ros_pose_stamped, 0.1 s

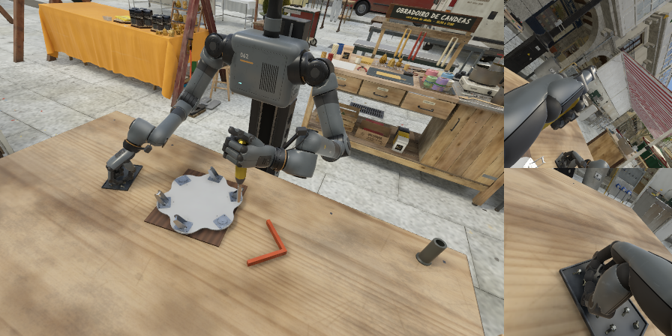R 618 -293 1, 10 12 -99, 87 -50 3, 0, tips 17 40 106, 25 54 108, 6 45 66, -13 42 59. L 556 123 344, -15 -98 14, -98 13 -11, 0, tips 69 -94 79, 25 -48 80, 6 -44 76, -13 -41 73. Camera 1036 405 690, -72 -30 -63, -46 88 11
right_pose: {position: {x: 0.6181, y: -0.2929, z: 0.0013}, orientation: {x: -0.863, y: -0.500, z: -0.074, w: 0.028}}
right_gripper: {position: 0.0000}
right_thumb: {thumb_x: 0.0175, thumb_y: 0.0398, thumb_z: 0.1060}
right_index: {index_x: 0.0246, index_y: 0.0538, index_z: 0.1077}
right_middle: {middle_x: 0.0056, middle_y: 0.0445, middle_z: 0.0661}
right_ring: {ring_x: -0.0134, ring_y: 0.0420, ring_z: 0.0588}
left_pose: {position: {x: 0.5563, y: 0.1230, z: 0.3435}, orientation: {x: 0.399, y: -0.522, z: 0.524, w: 0.542}}
left_gripper: {position: 0.0000}
left_thumb: {thumb_x: 0.0685, thumb_y: -0.0941, thumb_z: 0.0792}
left_index: {index_x: 0.0248, index_y: -0.0477, index_z: 0.0798}
left_middle: {middle_x: 0.0056, middle_y: -0.0436, middle_z: 0.0761}
left_ring: {ring_x: -0.0130, ring_y: -0.0408, ring_z: 0.0726}

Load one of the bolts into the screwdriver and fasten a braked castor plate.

right_pose: {position: {x: 0.6175, y: -0.2936, z: 0.0082}, orientation: {x: -0.863, y: -0.500, z: -0.075, w: 0.027}}
right_thumb: {thumb_x: 0.0177, thumb_y: 0.0406, thumb_z: 0.1066}
right_index: {index_x: 0.0246, index_y: 0.0518, index_z: 0.1067}
right_middle: {middle_x: 0.0056, middle_y: 0.0445, middle_z: 0.0681}
right_ring: {ring_x: -0.0134, ring_y: 0.0410, ring_z: 0.0608}
left_pose: {position: {x: 0.5559, y: 0.1225, z: 0.3443}, orientation: {x: 0.400, y: -0.524, z: 0.523, w: 0.540}}
left_thumb: {thumb_x: 0.0669, thumb_y: -0.0947, thumb_z: 0.0789}
left_index: {index_x: 0.0248, index_y: -0.0471, index_z: 0.0752}
left_middle: {middle_x: 0.0056, middle_y: -0.0444, middle_z: 0.0714}
left_ring: {ring_x: -0.0131, ring_y: -0.0418, ring_z: 0.0686}
